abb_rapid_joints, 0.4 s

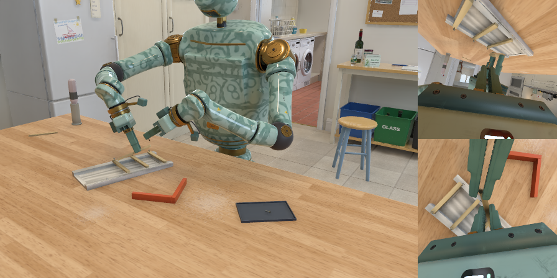R joints 85 22 -79 79 120 -90 127, 547 -28 852, -11 41 -91, 75 63 19, 11. L joints 48 24 -39 107 91 -79 -1, 518 0 898, 20 -80 -56, 96 27 -4, 6. Torso joints 247. Base. Camera 1316 823 1286, -76 -55 -33, -59 81 1
T_ROB_R: MoveAbsJ [84.6,22.0,-78.6,78.8,119.8,-90.2,127.0], vmax, fine, tool0;
T_ROB_R: g_MoveTo 10.9;
T_ROB_L: MoveAbsJ [47.8,24.0,-38.7,107.0,91.1,-78.5,-1.1], vmax, fine, tool0;
T_ROB_L: g_MoveTo 6.2;
Set_torso [247.5];
Set_base [0.0,0.0,0.0];

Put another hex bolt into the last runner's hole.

T_ROB_R: MoveAbsJ [85.0,22.0,-78.7,79.3,119.9,-90.3,127.6], vmax, fine, tool0;
T_ROB_R: g_MoveTo 0.0;
T_ROB_L: MoveAbsJ [47.4,23.6,-38.9,106.4,90.2,-78.0,-1.7], vmax, fine, tool0;
T_ROB_L: g_MoveTo 0.1;
